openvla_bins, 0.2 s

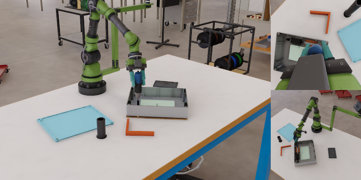R 15 -32 1682, 12 99 -7, -97 10 -24, 42. Camera 803, 0 -92 -39

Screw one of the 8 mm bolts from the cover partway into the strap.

128 130 129 128 128 128 4
